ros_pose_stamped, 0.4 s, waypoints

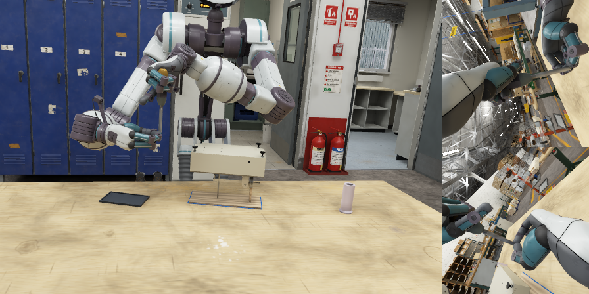R 756 -248 262, -15 99 -2, 98 15 -14, 0, tips 22 50 133, 28 65 136, 9 55 85. L 819 -220 405, 87 34 -37, -40 91 -11, 0, tips 85 -117 98, 31 -43 85, 7 -45 73. Base. Camera 1963 -282 532, -95 18 -24, 17 98 6
right_pose: {position: {x: 0.7565, y: -0.2479, z: 0.2617}, orientation: {x: -0.500, y: -0.508, z: -0.417, w: 0.564}}
right_gripper: {position: 0.0000}
right_thumb: {thumb_x: 0.0225, thumb_y: 0.0499, thumb_z: 0.1328}
right_index: {index_x: 0.0279, index_y: 0.0655, index_z: 0.1356}
right_middle: {middle_x: 0.0090, middle_y: 0.0548, middle_z: 0.0853}
left_pose: {position: {x: 0.8187, y: -0.2204, z: 0.4052}, orientation: {x: -0.201, y: 0.802, z: 0.072, w: 0.557}}
left_gripper: {position: 0.0000}
left_thumb: {thumb_x: 0.0847, thumb_y: -0.1174, thumb_z: 0.0977}
left_index: {index_x: 0.0310, index_y: -0.0427, index_z: 0.0846}
left_middle: {middle_x: 0.0070, middle_y: -0.0447, middle_z: 0.0734}
base: {forward: 0.0000, left: 0.0000, turn_left: 0.000}

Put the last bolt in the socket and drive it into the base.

right_pose: {position: {x: 0.7565, y: -0.2479, z: 0.2650}, orientation: {x: -0.500, y: -0.508, z: -0.417, w: 0.563}}
right_thumb: {thumb_x: 0.0265, thumb_y: 0.0549, thumb_z: 0.1308}
right_index: {index_x: 0.0289, index_y: 0.0595, index_z: 0.1326}
right_middle: {middle_x: 0.0090, middle_y: 0.0547, middle_z: 0.0830}
left_pose: {position: {x: 0.8194, y: -0.2196, z: 0.4028}, orientation: {x: -0.199, y: 0.798, z: 0.074, w: 0.564}}
left_thumb: {thumb_x: 0.0836, thumb_y: -0.1171, thumb_z: 0.0991}
left_index: {index_x: 0.0313, index_y: -0.0431, index_z: 0.0799}
left_middle: {middle_x: 0.0073, middle_y: -0.0481, middle_z: 0.0686}
base: {forward: 0.0001, left: 0.0000, turn_left: 0.000}
